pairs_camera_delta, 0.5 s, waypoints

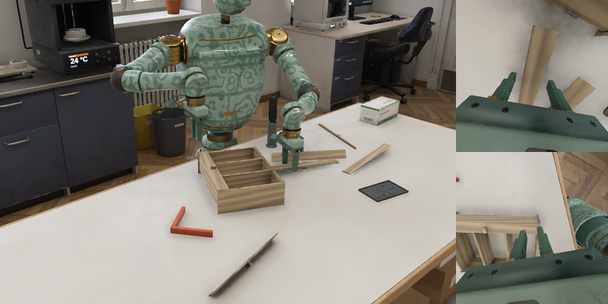R -114 -60 1759, 1 91 41, -50 -35 79, 22. L 238 49 1855, 0 91 41, -39 -38 84, 63. Base. Camera 834, 0 -91 -41

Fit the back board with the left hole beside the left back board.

R: position x=+0 y=+0 z=+0 | L: position x=+1 y=+6 z=+2 rotation rx=-0.2 ry=+0.0 rz=+0.0 grip=-40
